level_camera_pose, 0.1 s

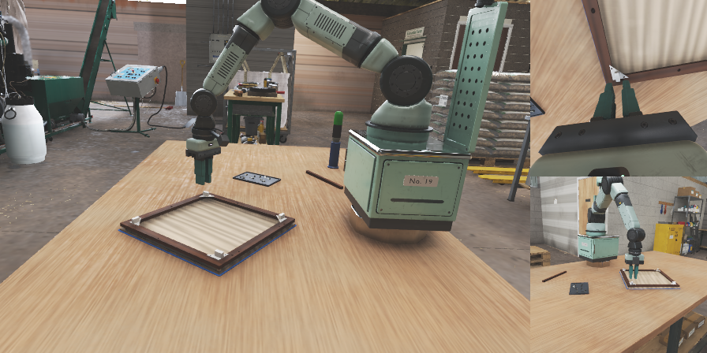R -163 328 1016, 0 100 0, -56 0 -83, 17. Camera 396, 2 29 96, 100 -5 0
R459582504500600500444500417017

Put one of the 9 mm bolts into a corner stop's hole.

R460582505500600500442500419013
